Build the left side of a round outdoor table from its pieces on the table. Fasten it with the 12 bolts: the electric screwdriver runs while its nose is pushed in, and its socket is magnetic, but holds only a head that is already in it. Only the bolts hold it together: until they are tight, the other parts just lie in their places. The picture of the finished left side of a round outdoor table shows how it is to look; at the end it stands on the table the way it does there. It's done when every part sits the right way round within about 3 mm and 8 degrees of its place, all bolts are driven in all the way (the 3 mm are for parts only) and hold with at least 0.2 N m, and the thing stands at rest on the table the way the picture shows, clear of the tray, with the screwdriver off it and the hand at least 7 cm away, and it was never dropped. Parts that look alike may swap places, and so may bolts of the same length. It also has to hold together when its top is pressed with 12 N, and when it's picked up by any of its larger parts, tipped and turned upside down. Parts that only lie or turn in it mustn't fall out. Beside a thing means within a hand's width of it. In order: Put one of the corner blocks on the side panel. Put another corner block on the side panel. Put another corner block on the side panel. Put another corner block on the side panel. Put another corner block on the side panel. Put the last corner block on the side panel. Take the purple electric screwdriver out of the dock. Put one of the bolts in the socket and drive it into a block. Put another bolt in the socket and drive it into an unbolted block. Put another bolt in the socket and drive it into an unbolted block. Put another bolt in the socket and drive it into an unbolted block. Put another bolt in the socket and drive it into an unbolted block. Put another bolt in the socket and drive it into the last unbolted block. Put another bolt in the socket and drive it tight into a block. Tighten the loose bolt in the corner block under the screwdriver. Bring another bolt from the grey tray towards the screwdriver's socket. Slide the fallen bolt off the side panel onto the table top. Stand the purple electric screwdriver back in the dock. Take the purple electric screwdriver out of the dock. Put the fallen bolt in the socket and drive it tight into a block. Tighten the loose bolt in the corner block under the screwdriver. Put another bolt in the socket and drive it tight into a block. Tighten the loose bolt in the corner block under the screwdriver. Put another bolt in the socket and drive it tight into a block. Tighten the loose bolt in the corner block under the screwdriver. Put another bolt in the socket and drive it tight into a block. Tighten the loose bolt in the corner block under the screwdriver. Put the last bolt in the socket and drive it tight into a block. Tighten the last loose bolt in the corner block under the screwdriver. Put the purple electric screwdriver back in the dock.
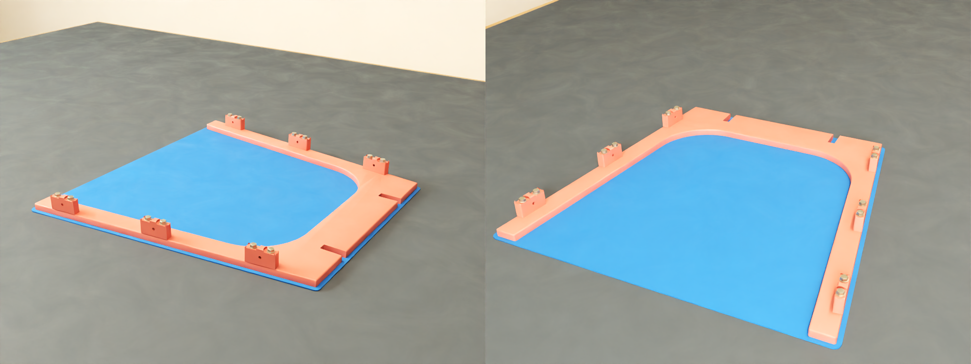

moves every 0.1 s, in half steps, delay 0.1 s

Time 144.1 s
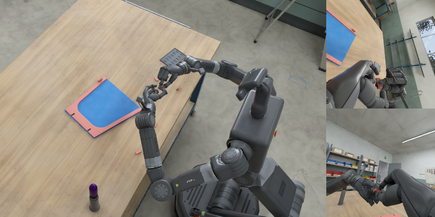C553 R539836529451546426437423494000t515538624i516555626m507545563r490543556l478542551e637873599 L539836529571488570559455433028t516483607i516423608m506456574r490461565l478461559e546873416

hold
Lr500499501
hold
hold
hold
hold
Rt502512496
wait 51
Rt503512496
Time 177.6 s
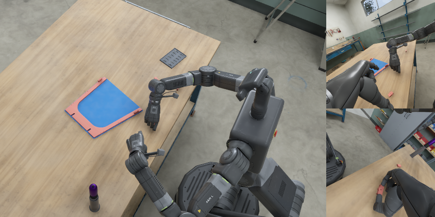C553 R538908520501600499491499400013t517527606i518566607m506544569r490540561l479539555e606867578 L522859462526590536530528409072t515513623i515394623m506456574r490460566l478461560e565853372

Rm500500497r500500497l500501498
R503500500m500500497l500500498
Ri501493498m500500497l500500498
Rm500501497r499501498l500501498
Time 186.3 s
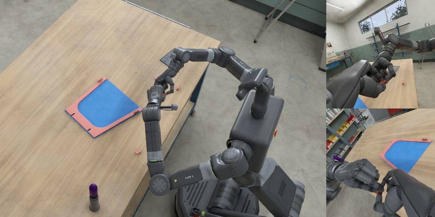C553 R545856531514544412409542506013t517527607i517566608m506545563r490543556l478541551e628853603 L544853531537577552519549415000t515462624i516445625m506456569r490460561l479460556e544871421

Lm500500497l500500498
Rt500504498i501495498 Lm500500497r500499497l500499498
Rt500502499i500498499 Lm500500497l500499498
Rt500499500i500501500 Lm500500497l500499498
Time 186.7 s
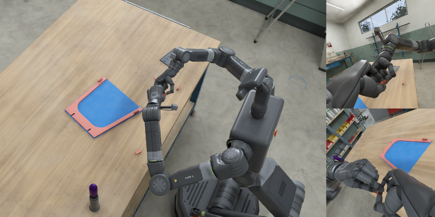C553 R545856531514544412409542506013t517527606i517566608m506545563r490543556l478541551e628853603 L544853531537577552519549415000t515463624i516445626m507456566r491460558l479460553e544871421

Lm500499498r499499498
Rt500497500i500502500 Lm500499498l500499499
Rt500497500i500503500 Lr499499499
Rt499494501i499506500m500500501r500500501l500500501 Lr500498499l500499499
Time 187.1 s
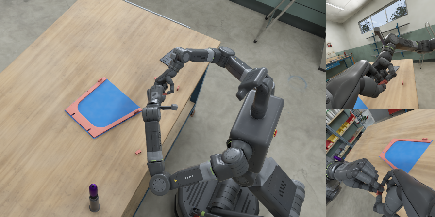C553 R545856531514544412409542506016t517525606i517568608m506545563r490543556l478541551e628853603 L544853531537577552519549415000t515463624i516445626m507455563r490459556l478459551e544871421

Rt498492501i499509500m500499505r500500503l500500503
Rt499493500m500500506r500499504l500499503
Rm500500506r500498507l501498506
Rm500500506r500499504l500499503
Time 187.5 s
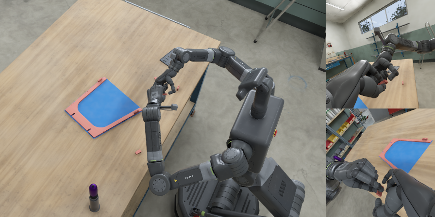C553 R545856531514544412409542506029t515517607i516577608m506544568r490542559l478541554e628853603 L544853531537577552519549415000t515463624i516445626m507455563r490457556l478458551e544871421

Rm500499505r500501503l500500503
Rr500500502l500500502
Rm500500502r500499503
hold
Rl500500501
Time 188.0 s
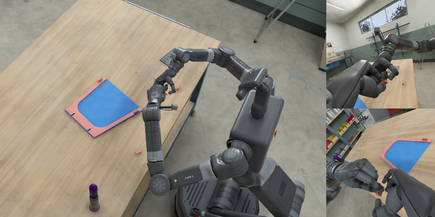C553 R545856531514544412409542506029t516516607i516577608m506543574r490540565l478540559e628853603 L544853531537577552519549415000t515463624i516445626m507455563r490457556l478458551e544871421

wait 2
Rl501499501
hold
Li502512495
R502496504 L501492496
R500490516 L496484489
R505484532504500501500 L482480480499498502500
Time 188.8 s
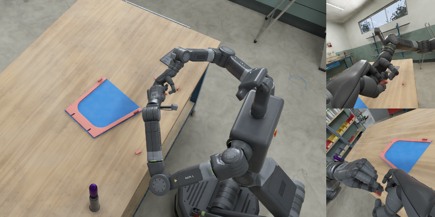C553 R545856531514544412409542506029t516516607i516577608m506544574r490540566l479539560e628853603 L544853531537577552519549415000t515463624i516445626m507455563r490457556l478458551e544871421

R515484548512498504500 L464486471493494502500
R531490567518496510500 L444502464486490504500
R551498580525496513500 L425526465481484508500
R563502590533494517500e579476533 L414546466478480508500
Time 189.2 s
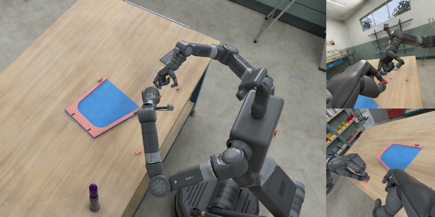C553 R548854542513553416407537508029t516516607i516578608m506544574r490540566l479539560e632851606 L535852525533581549522544413000t515463624i516445625m507455563r490457556l478458551e543867418

R570502591537494518500 L410556468475480508500
R570500588537494518500 L408558467475478508500
R571504587536494516500 L407562468474478510500
R570504585536492516500 L410558471474478510500
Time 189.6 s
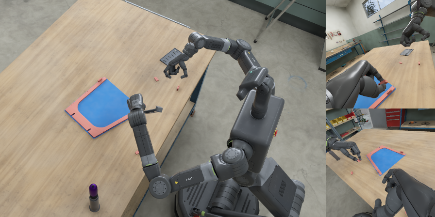C553 R561856561508573432403523513029t516516607i516578608m506544574r490540566l479539560e649847612 L516864519522589539533531411000t515463624i516445625m507455563r490457556l478458551e542864415

R570504585536492516500 L409556469474478510500
R567504583536494516500 L407554468474478510500t502489497
R558504571533494514500 L408556467475478508500
R546502558527494511500 L410558468475478508500
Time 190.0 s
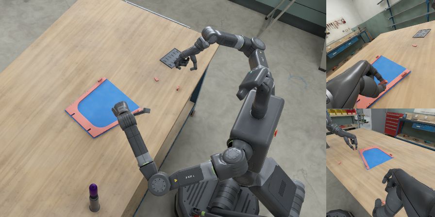C553 R574858579501588452401508512029t516516607i516578608m506544574r490540566l479539560e668843614 L498876512512596525545517412000t515463624i516445625m507455563r490457556l478458551e541861416

R536502545519496508500 L407560468475478508500
R526500531513498506500 L412556472477480509500
R518498520507498504500 L421548474480482509500
R511498512506498502500 L436538477482484509500
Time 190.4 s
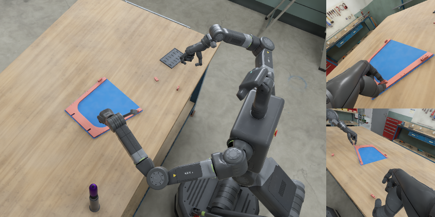C553 R580859587498593462401502510029t516516607i516578608m506544574r490540566l479539560e679840613 L481887506505599512555507417000t515463624i516445625m507455563r490457556l478458551e539859422

R508498506 L451528481487488507500
L466520488491492505500
L478512492495494503500
L488506496496496502500
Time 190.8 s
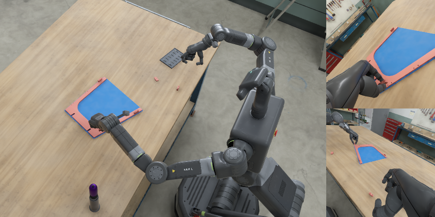C553 R582859589497594465400501510029t516516607i516578608m506544574r490540566l479539560e682839613 L470894502501600502562501422000t515463624i516445625m507455563r490457556l478458551e538858427

L495502496
L498500496
hold
hold
hold
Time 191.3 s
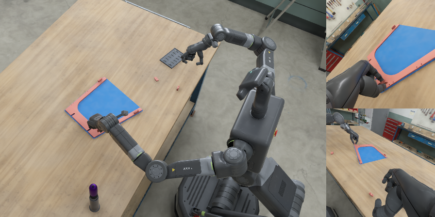C553 R582859589497593465400501510029t516516607i516578608m506544574r490540566l479539560e682839613 L468895502500600500563500422000t515463624i516445625m507455563r490457556l478458551e538857429

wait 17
L503500500
L506504502499500502500e497498497
L509508505497498503500
L506508505
L508504506499498502500
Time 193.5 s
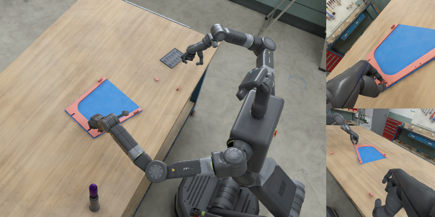C553 R582859589497593465400501510029t516516607i516578608m506544574r490540566l479539560e681840613 L469896502500600499563500423000t515463624i516445625m507455563r490457556l478458551e538858428

L508506506499500502500
L509506505497500503500
L507508504
R501498498 L504508501499498502500
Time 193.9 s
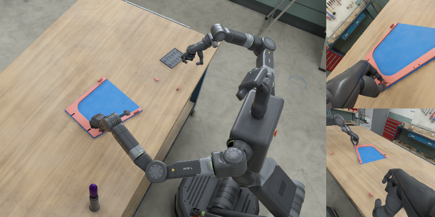C553 R582859589497593465400501510029t516516607i516578608m506544574r490540566l479539560e682840613 L470898504498600498564500423000t515463624i516445625m507455563r490457556l478458551e538858428

L503510500i502511496
L501510498
L501508498
L501508498
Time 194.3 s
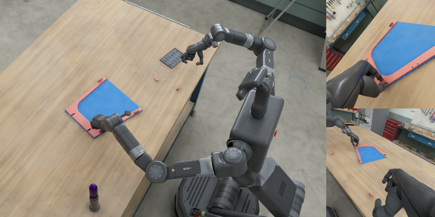C553 R582859589497593465400501510029t516516607i516578608m506544574r490540566l479539560e682840613 L471900504497600497565499424000t515463624i516445625m507455563r490457556l478458551e539859428

L501508498
L500506497
L500502497
L500502497
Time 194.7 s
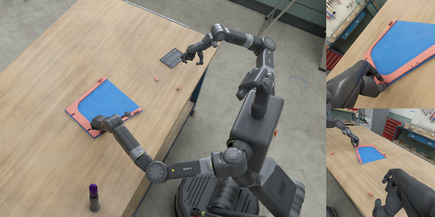C553 R582859589497593465400501510029t516516607i516578608m506544574r490540566l479539560e682840613 L471902504497600497565500424000t515463624i516445625m507455563r490457556l478458551e539860428

L501504496
L501498498
hold
hold
